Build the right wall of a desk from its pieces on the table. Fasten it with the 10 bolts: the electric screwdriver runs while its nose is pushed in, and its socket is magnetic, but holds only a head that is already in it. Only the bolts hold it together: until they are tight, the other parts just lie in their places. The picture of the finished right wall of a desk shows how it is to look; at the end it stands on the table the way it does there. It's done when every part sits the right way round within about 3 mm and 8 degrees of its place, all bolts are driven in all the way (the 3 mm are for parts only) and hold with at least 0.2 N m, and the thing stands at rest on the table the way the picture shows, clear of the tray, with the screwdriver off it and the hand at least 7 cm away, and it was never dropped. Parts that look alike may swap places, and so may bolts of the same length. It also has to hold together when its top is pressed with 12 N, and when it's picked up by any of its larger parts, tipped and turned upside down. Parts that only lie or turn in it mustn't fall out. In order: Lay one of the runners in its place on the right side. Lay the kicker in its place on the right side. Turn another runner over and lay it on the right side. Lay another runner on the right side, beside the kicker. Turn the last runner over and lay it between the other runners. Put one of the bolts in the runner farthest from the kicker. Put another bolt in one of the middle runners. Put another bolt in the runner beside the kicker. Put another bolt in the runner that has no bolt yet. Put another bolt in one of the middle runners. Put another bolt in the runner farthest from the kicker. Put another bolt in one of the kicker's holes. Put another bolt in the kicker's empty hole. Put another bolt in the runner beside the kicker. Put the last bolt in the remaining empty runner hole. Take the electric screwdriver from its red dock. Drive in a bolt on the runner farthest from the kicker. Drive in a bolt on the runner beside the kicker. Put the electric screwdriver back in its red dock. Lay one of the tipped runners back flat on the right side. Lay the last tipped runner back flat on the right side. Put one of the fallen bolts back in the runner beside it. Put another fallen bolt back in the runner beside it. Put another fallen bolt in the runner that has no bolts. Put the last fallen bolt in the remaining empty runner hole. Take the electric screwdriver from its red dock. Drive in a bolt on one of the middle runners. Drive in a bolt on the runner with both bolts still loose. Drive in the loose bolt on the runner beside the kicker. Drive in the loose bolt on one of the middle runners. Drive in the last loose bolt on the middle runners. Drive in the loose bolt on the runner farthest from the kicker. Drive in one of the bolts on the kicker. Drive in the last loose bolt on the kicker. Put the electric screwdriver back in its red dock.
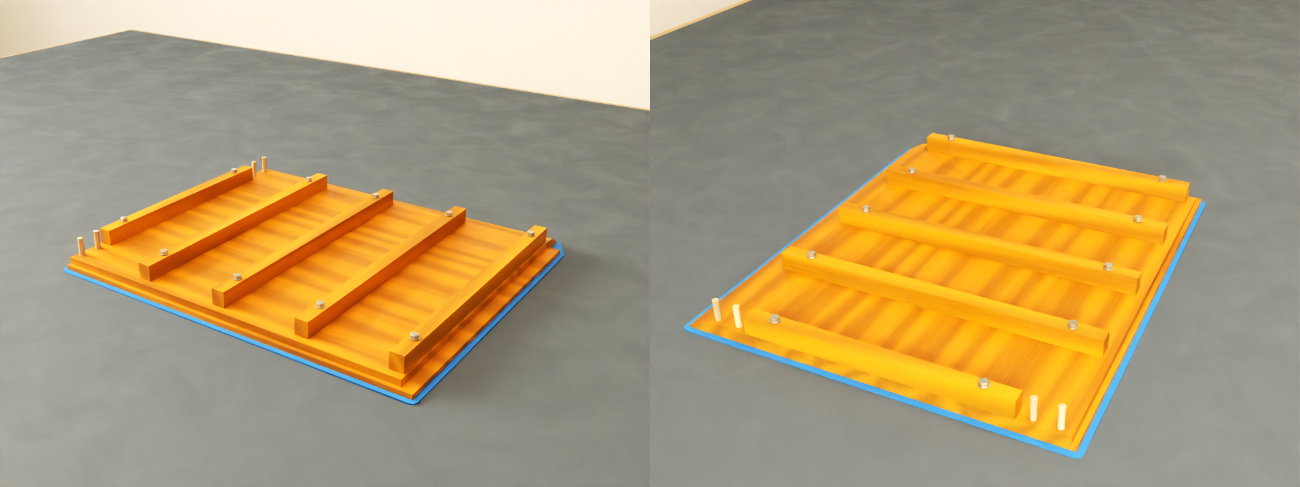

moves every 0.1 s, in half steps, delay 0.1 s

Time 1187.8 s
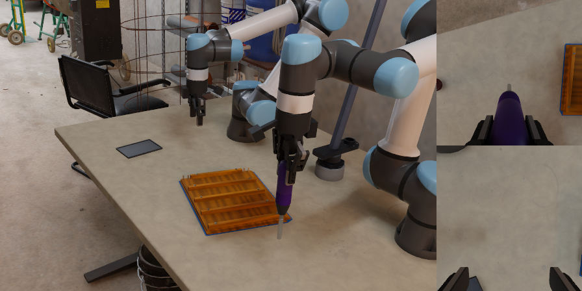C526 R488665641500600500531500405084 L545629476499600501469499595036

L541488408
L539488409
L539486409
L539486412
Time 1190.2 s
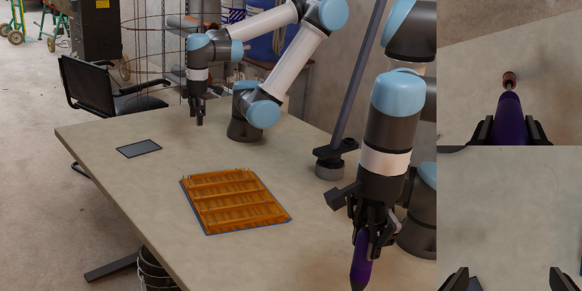C526 R488665641500600500531500405084 L571630416500600500469500595036

L500524500
L501534501
L503540503
L503546500
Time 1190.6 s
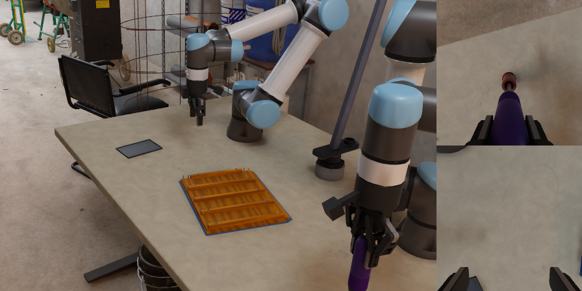C526 R488665641500600500531500405084 L571636417500600500469500595036

L501546499
L501544499
L501540501
L501536501
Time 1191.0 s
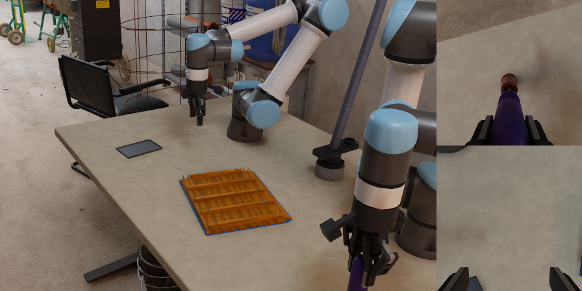C526 R488665641500600500531500405084 L571646416500600500469500595036

L499530501
L500520500
L500514500
L500508500
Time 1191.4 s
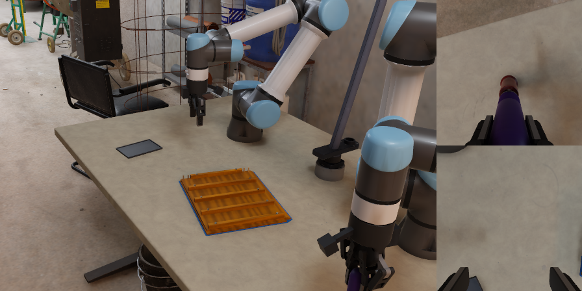C526 R488665641500600500531500405084 L571653417500600500469500595036

L500504500
hold
hold
hold
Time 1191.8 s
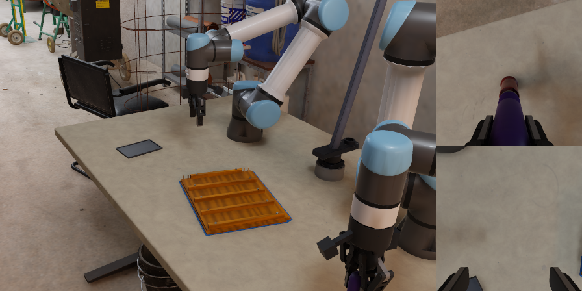C526 R488665641500600500531500405084 L571655417499600499469500595036

hold
hold
hold
L500502500501502499526
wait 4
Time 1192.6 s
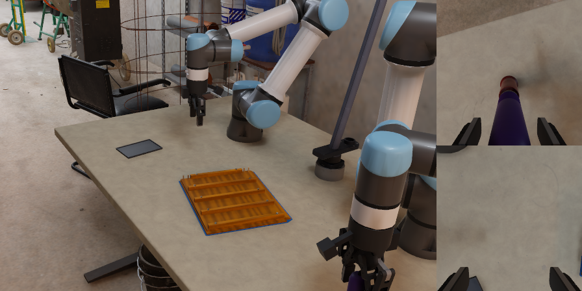C526 R488665641500600500531500405084 L571655417500600500470500595062

L500494500
L500484500500500500508
L499466499
L499448499500500500509
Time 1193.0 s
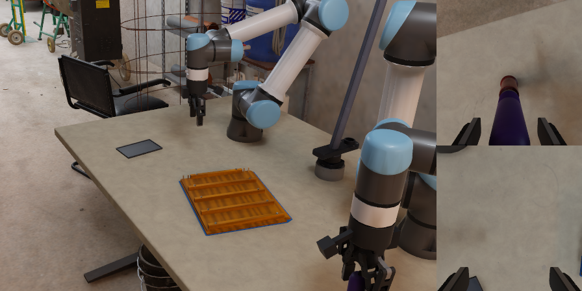C526 R488665641500600500531500405084 L571653416500600500470500595069

L499432499
L499424501500500500505
L499424501
L500434500
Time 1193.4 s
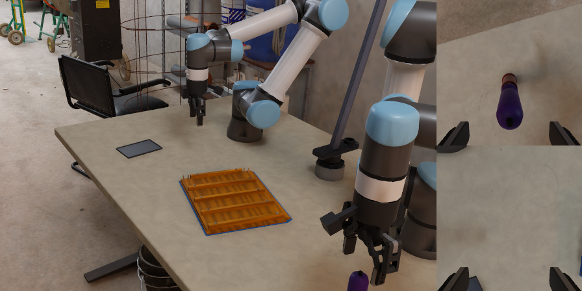C526 R488665641500600500531500405084 L571639416500600499470500595084

L501454499
L501468499
L500482500
hold
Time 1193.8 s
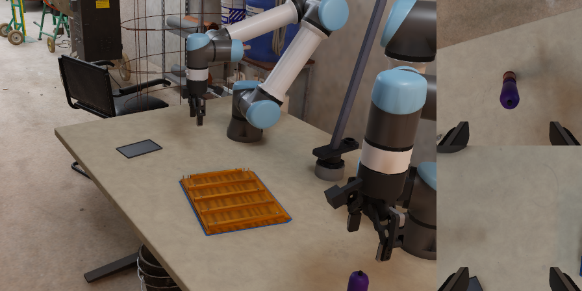C526 R488665641500600500531500405084 L571628416500600499470500595083

L500500500
hold
hold
hold
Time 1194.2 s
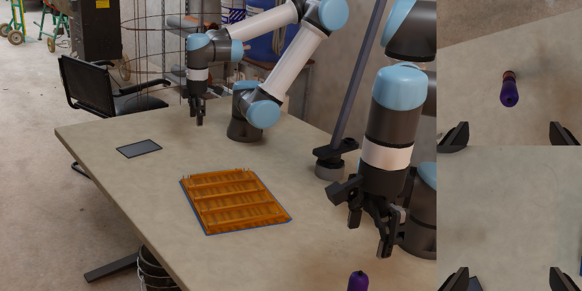C526 R488665641500600500531500405084 L571627417500600500470500595084

hold
hold
hold
hold
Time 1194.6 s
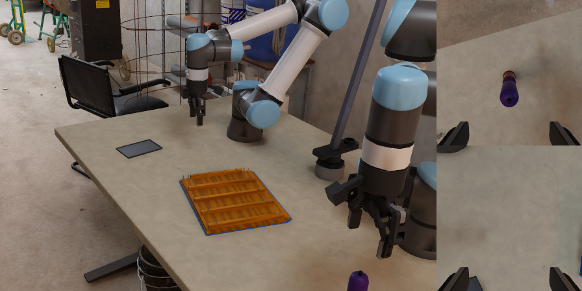C526 R488665641500600500531500405084 L571627417500600500470500595084

done
